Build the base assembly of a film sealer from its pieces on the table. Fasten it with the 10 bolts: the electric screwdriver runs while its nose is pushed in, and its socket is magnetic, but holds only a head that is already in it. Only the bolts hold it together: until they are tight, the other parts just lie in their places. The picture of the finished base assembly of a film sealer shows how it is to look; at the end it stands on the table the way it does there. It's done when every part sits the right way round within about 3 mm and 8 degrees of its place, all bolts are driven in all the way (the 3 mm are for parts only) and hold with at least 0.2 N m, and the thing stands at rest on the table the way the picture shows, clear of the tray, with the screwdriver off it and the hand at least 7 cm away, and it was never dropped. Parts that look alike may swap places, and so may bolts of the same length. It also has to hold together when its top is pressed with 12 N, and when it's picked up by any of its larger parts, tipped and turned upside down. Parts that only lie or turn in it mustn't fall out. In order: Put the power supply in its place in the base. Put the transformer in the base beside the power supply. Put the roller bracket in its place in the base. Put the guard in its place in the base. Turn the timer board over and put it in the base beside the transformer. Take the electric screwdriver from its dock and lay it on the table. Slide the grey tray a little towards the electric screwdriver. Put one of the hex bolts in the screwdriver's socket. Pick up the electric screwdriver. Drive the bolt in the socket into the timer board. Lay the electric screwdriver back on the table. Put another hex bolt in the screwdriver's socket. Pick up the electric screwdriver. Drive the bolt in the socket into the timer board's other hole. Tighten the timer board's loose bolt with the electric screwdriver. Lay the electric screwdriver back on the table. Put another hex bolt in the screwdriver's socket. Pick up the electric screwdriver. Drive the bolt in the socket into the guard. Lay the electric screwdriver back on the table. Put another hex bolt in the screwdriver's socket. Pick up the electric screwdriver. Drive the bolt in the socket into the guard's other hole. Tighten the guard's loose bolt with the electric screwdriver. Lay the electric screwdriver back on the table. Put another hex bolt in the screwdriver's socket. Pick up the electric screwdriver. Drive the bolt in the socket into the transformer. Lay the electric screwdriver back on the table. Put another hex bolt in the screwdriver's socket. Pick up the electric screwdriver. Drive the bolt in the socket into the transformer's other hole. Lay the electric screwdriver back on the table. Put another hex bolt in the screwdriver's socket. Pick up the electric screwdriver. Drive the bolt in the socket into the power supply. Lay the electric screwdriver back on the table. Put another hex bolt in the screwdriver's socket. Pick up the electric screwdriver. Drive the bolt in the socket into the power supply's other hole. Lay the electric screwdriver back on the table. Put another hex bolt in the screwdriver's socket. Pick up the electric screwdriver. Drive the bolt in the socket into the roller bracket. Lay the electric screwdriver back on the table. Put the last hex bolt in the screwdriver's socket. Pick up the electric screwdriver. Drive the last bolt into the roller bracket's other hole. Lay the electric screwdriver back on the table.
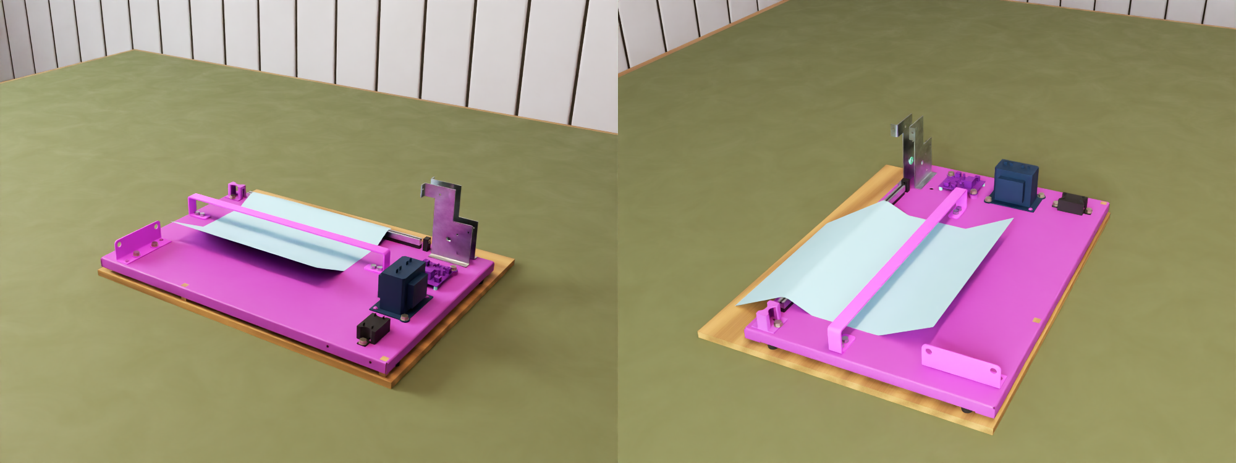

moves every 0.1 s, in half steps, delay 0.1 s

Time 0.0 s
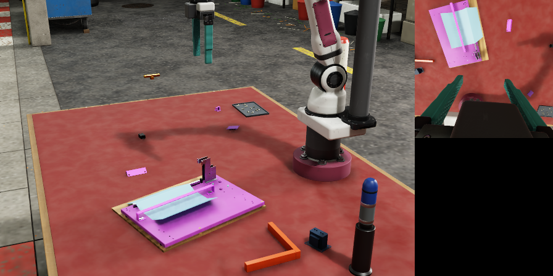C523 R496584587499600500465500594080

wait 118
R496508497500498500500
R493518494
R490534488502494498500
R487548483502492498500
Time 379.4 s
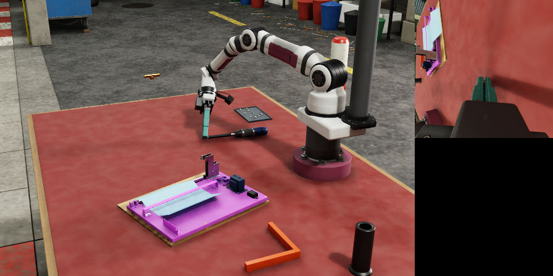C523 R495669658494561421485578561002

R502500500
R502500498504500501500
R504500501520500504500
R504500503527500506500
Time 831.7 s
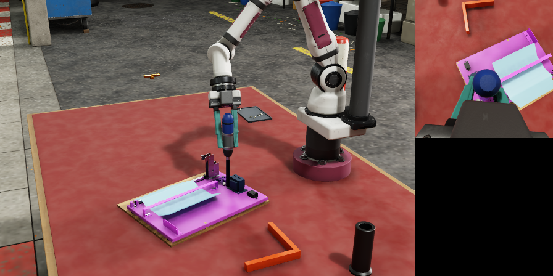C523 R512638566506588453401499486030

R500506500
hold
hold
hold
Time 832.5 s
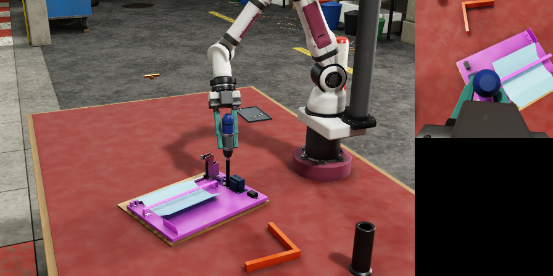C523 R512638566506588453401499486030

R500506500
hold
hold
hold
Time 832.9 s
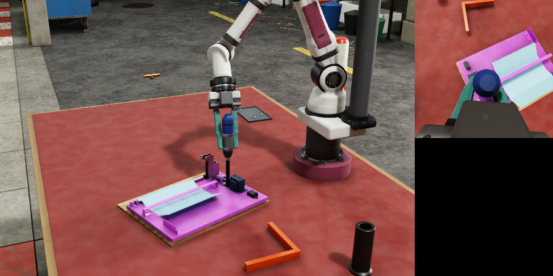C523 R512639566506588453401499486030

hold
hold
R502506500
hold
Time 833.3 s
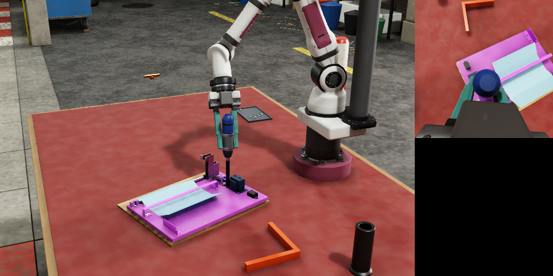C523 R512639566506588453401499486030

hold
hold
hold
R500506500
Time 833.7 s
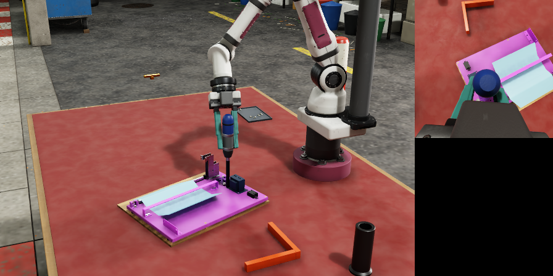C523 R512639566506588453401499486030

hold
hold
hold
R500506500
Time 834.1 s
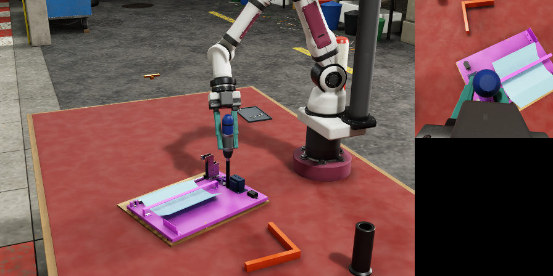C523 R512639566506588453401499486030

hold
hold
hold
hold
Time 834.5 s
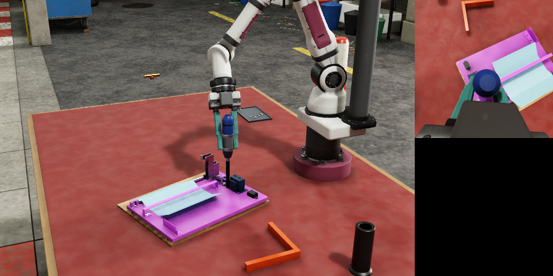C523 R512639566506588453401499485030

hold
hold
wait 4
R502506500
hold
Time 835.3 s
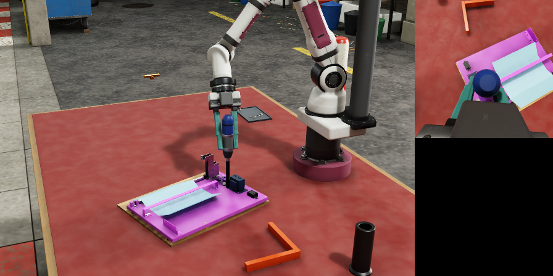C523 R512639566506588453401499486030

R500506500
R500508500
hold
hold
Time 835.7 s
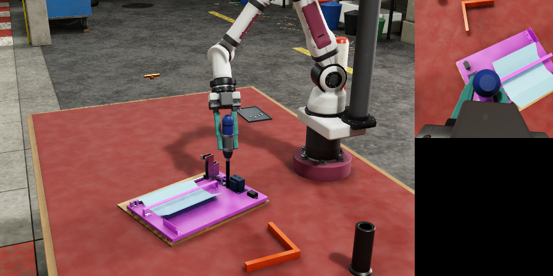C523 R512639566506588453401499486030

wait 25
R500506500
R500502500
R502498500
R502498498
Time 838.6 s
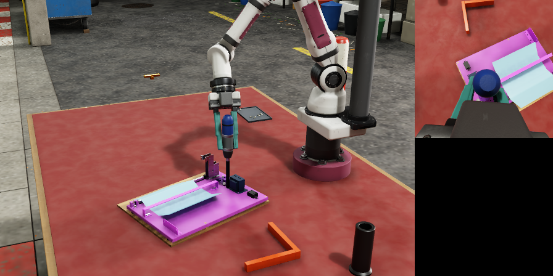C523 R512639566506588453401499486030

R502498498
R502498500
hold
R500500500
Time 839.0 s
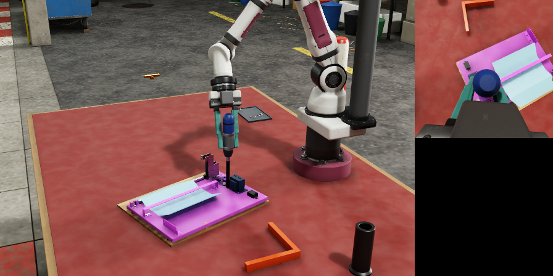C523 R512638566505588454401499486030

hold
hold
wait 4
R502504500
R502506500
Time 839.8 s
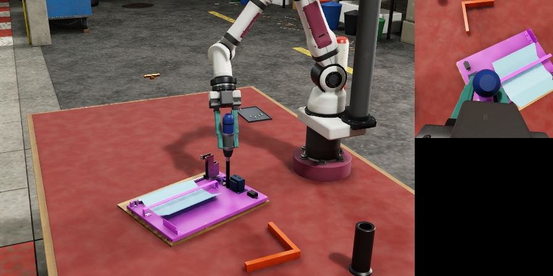C523 R512638566505588454401499486030

R500506500
R500506500
R502506500
R502506500
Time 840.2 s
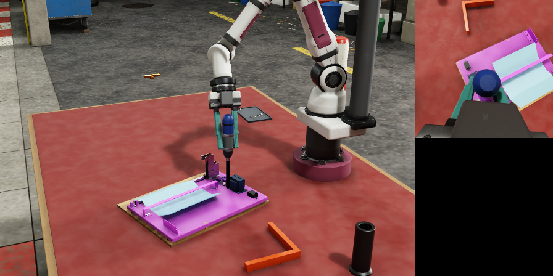C523 R512639566506588454401499485030

hold
R500506500
hold
R502508500
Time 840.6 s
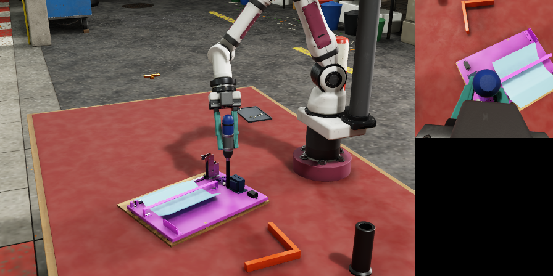C523 R512639566506588453401499486030

hold
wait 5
R502508500
hold
hold
